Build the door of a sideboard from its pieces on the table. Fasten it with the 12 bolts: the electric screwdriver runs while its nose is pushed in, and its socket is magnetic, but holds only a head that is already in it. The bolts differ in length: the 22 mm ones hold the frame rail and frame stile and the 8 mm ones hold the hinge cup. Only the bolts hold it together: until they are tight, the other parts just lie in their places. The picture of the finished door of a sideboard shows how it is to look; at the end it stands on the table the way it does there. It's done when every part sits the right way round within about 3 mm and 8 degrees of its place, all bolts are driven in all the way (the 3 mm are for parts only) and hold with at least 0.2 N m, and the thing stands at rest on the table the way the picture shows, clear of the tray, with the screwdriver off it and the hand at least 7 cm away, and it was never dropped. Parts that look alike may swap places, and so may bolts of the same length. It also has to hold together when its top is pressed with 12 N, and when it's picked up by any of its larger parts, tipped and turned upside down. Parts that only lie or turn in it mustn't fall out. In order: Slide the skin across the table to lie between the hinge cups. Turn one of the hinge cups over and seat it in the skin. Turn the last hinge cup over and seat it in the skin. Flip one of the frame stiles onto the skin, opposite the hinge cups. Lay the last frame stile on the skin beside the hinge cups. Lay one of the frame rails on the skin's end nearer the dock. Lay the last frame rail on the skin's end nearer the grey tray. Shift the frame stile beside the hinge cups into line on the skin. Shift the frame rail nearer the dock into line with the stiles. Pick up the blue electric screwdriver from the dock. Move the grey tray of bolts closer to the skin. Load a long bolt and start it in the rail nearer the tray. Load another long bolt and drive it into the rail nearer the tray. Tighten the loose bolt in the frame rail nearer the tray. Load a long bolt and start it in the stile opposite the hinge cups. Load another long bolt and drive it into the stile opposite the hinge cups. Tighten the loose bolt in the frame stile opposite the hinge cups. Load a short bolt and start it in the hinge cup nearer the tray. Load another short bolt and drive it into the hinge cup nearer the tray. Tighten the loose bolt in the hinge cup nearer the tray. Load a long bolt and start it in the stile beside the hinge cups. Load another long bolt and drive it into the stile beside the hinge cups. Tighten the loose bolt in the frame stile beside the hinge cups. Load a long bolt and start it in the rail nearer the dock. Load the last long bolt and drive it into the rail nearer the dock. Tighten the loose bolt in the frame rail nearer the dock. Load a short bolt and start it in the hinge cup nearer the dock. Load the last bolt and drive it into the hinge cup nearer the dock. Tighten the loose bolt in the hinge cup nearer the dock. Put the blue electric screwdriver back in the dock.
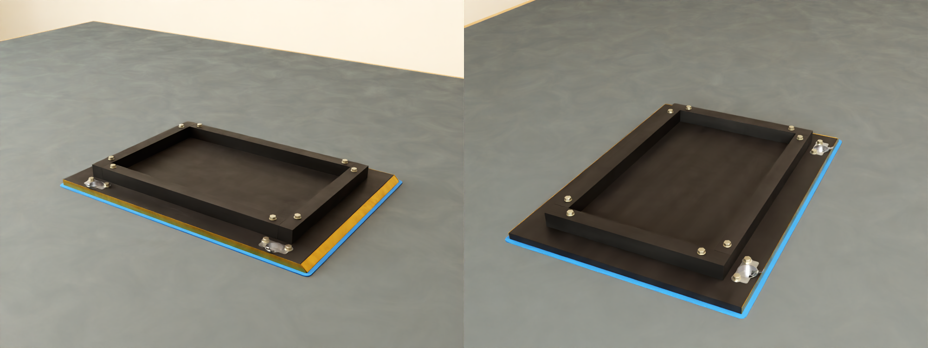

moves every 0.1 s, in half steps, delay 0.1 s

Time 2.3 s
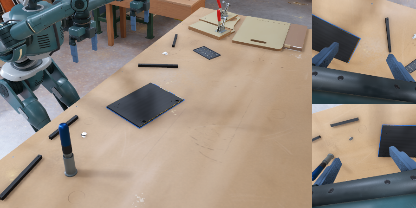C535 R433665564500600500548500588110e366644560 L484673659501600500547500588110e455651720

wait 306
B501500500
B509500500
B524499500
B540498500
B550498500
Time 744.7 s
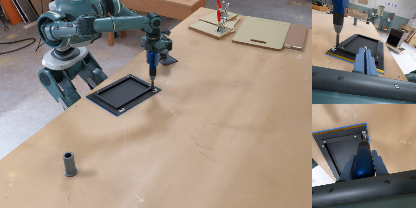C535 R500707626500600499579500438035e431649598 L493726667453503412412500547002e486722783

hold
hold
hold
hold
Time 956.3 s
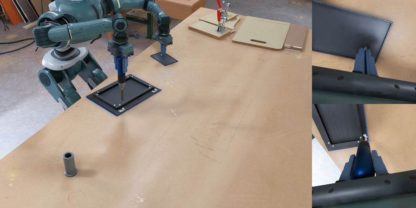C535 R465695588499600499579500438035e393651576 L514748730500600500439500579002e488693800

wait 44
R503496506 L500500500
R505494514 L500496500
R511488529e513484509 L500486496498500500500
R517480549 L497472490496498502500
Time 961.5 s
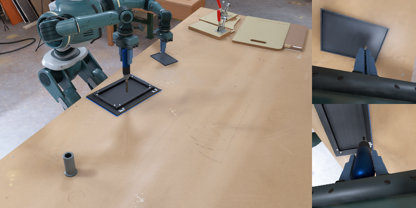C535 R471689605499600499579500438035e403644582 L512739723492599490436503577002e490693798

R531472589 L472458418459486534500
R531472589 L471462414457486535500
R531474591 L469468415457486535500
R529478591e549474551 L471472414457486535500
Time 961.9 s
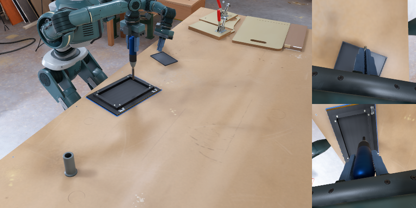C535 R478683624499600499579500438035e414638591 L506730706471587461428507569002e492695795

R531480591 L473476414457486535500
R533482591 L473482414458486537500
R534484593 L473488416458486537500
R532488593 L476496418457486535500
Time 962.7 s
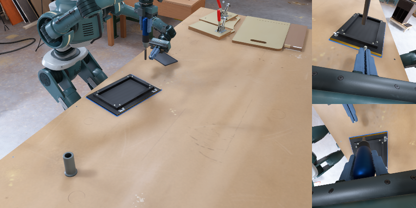C535 R491678662499600499579500438035e434632617 L495725672454529416413502549002e489716785

R508494523 L494502479489496509500
hold
L500500498498498500500
hold
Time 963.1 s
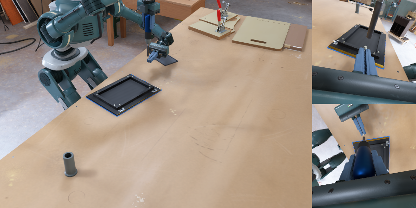C535 R493677666499600499579500438035e435632620 L494726668454520413412500547002e488719783

hold
R500498500
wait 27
R502500502
R502504504
R505508506
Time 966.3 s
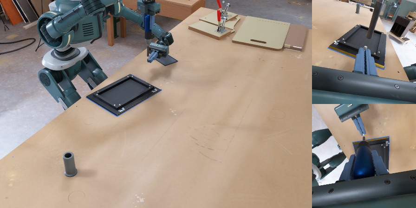C535 R493678666499600500579500438035e436633620 L494726668454520413411500547002e487719783

R505510508
R505512506
R504512504
R502508502 L498498500
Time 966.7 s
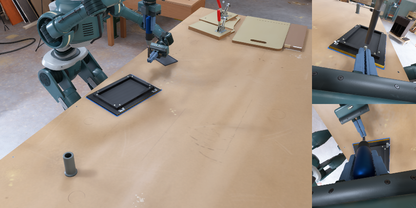C535 R494680668499600499579500438035e437634621 L494726668454520413411500547002e487719783

R500504502
hold
R500500500
R500500500
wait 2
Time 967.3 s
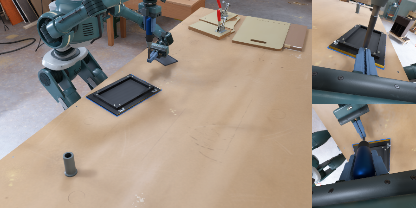C535 R494681668499600499579500438035e437634621 L494726668454520413411500547002e488719783

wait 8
R500498500
R498496500
R498496500
hold
R500500500
R500502500
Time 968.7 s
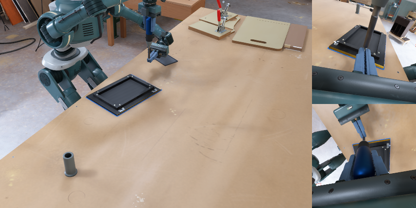C535 R494681668499600499579500438035e437634621 L494725668454520413411500547002e487719783

hold
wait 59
R500500500
R500504500
R500506500
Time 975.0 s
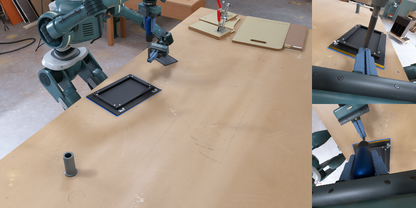C535 R494682668499600499579500438035e437634621 L494726668455520413411500546002e488719783

R500510500
R500512500
R500512500
hold
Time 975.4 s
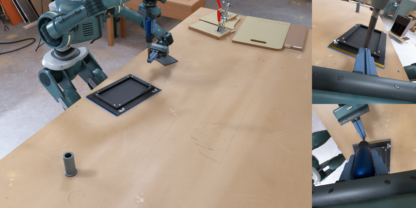C535 R494683668499600500579500438035e437635620 L494726668455521413411500547001e488719783

hold
R498502500
R498498500
R500496500
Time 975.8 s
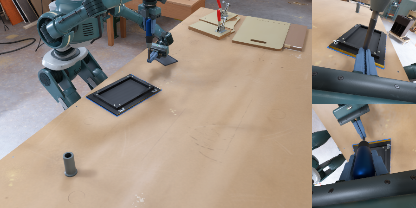C535 R494683668499600500579500438035e437635620 L494726668454520413411500547001e488719783

R500498500
hold
hold
hold
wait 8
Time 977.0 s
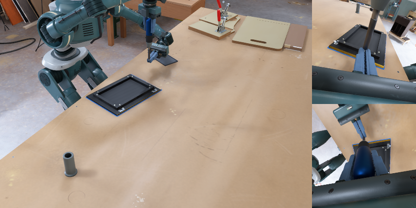C535 R494683668499600500579500438035e437635620 L494726668454520413411500547002e488719783

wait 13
L500500500500500500514
L500500500500500500507
hold
R500496500 L500500502
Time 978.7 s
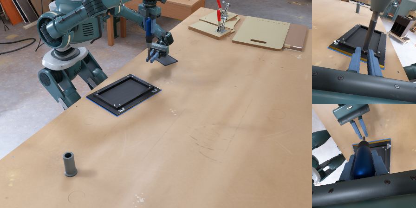C535 R494683668499600499579500438035e437635620 L494726668454520413411500547010e488719783

L503500506
L505496514
R500494500 L506494521502502500500
R497492492 L500484524510500495500
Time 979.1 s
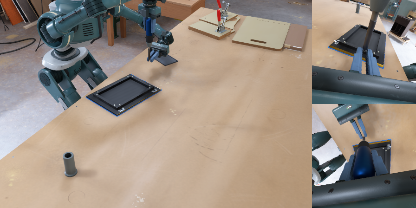C535 R494683668499600500579501438035e437635620 L495725670454521414412500547007e487718785

R495488486 L492474521519500490500
R487486471 L477462512530502483500
R481488452 L464452506540502480500
R473492430e460494444 L459450508548500475500
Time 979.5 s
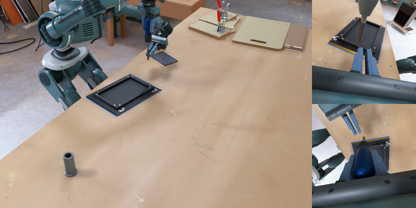C535 R492681662499600499579500438035e434634615 L490717673457543421412500547007e493706787

R465498415 L459452516549500473500
R462504405 L467456530551500473500
R462508401 L474460543552500475500
R462512401 L482464558552500475500
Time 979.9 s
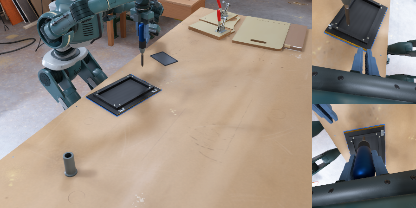C535 R484682642500600500579500438035e423635600 L483707679470577443412500547007e502692780

R462514403e440516440 L487470574552500475500
R462514403 L495474585550500475500
R462512405 L502478596550500475500
R464516405 L504482596546502477500e499448506
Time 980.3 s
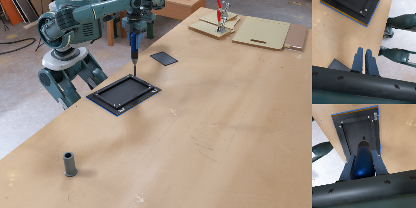C535 R476685621500600500579500438035e410640587 L482701697488596475411501546007e505680777

R464518405e439524458 L507486586540502482500e494446517
R462520403 L507492568531500487500e490454517
R462522401 L503494546521500492500
R464518405 L500494524512502495500
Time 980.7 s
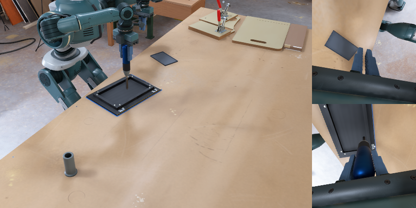C535 R468690600500600500579500438035e397646579 L484699712500600498411501546007e503671780

R465522411 L501498510e498490502
R472524426
R478526444
R486522465
